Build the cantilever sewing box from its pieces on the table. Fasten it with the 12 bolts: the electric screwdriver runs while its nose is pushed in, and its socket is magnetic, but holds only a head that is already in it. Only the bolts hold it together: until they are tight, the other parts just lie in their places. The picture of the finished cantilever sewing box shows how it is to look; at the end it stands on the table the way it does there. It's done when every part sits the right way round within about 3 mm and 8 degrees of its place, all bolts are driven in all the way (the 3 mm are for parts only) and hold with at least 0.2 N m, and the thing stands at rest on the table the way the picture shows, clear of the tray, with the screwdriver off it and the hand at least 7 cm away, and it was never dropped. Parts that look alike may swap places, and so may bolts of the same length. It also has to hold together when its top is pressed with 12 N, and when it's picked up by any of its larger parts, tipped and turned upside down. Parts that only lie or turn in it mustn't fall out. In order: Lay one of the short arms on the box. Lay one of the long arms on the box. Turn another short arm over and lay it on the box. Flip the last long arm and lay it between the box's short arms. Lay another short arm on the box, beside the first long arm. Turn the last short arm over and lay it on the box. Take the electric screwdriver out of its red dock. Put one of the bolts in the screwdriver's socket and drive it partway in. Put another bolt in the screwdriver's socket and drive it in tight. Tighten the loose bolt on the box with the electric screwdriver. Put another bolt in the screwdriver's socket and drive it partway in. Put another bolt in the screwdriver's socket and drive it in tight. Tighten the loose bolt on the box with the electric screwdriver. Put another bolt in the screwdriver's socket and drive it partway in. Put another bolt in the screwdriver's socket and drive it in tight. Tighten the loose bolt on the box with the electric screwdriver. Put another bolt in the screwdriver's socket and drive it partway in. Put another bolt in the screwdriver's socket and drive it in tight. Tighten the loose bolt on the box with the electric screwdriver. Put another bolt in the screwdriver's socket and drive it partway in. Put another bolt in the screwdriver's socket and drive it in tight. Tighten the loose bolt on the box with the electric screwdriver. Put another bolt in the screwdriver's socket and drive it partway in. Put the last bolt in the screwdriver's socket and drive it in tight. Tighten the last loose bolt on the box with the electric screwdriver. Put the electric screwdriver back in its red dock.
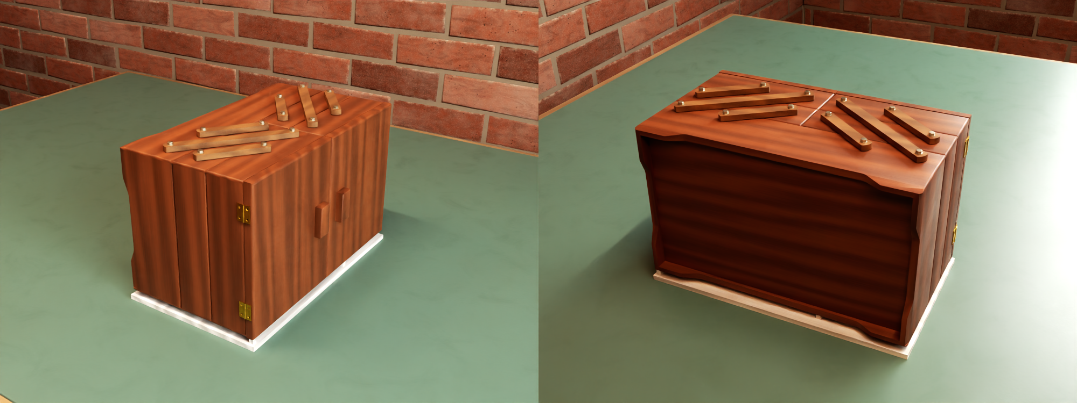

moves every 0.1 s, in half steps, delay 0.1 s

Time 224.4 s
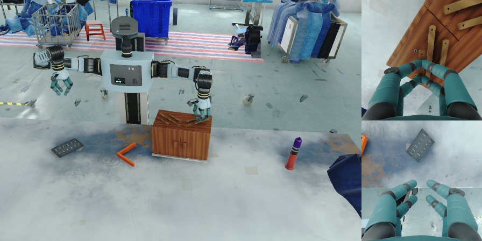C534 R354695593499600502400499498017t518483631i519517631m481516631r481483631e309674646 L540711566501600502449499586000t518506628i519494628m481494628r481505629e542682637

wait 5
L500500500
L505508490
L509518483498500500500
L509524485
L507522491
L502514498
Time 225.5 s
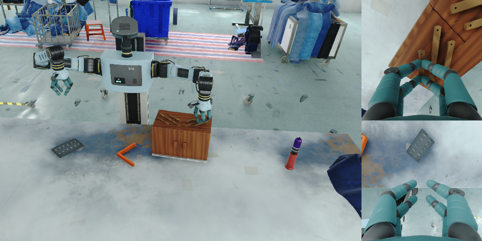C534 R354695593499600502400499498017t518483631i519517631m481516631r481483631e309674646 L542714563501600502450499586000t518506628i519494628m481494628r481505629e541683635

hold
hold
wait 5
L500500502
hold
L500502500
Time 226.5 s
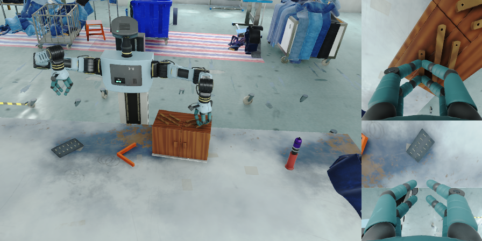C534 R354695593499600502400499498017t518483631i519517631m481516631r481483631e309674646 L542716563501600501449500586000t518506628i519494628m481494628r481505629e541683635

L500502502
L500502502
L502502502
hold
Lt500481488i500530478m500530478r500470477
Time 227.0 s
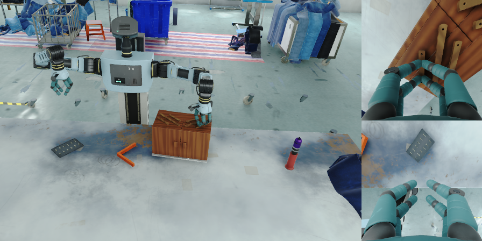C534 R354695593499600502400499498017t518483631i519517631m481516631r481483631e309674646 L542717563501600501449500586000t518506628i519494628m481494628r481505629e541684635

Lt500491495i500518490m500518490r500483489
Lt500504501i500499500m500499500r500501500
Lt500510503i500490503m500491503r500510503
hold
Lr500508502
Lm500496501
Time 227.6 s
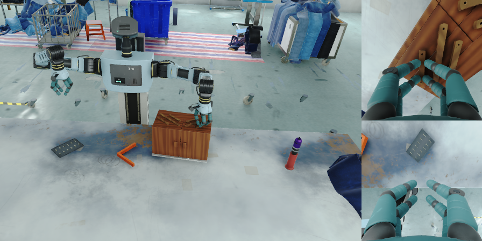C534 R354695593499600502400499498017t518483631i519517631m481516631r481483631e309674646 L542717562501600501449500586011t518514631i519487631m481487631r481513631e541684635

Lm500498500
hold
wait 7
L498486502
L500470502t500501500i500499500m500499500r500501500
L500458502
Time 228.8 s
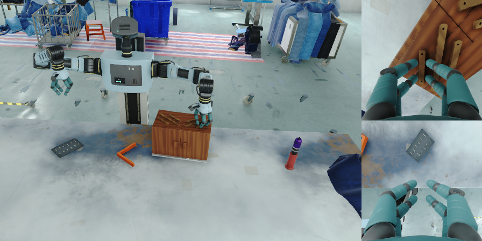C534 R354695593499600502400499498017t518483631i519517631m481516631r481483631e309674646 L542715562501600501450500586015t518516631i519485631m481484631r481515631e541683635

L500454502
L498464502
hold
hold
hold
